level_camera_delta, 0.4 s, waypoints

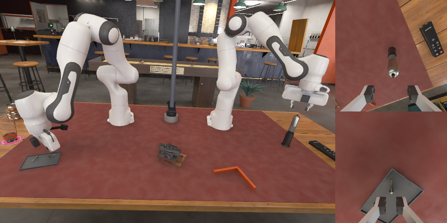R -538 541 693, 7 99 10, 82 0 -57, 17. L 776 340 915, 0 100 1, 88 0 -48, 55. Camera 597, 3 41 91, 100 -6 0

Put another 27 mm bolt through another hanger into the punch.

R492531486500500500500 L500500500
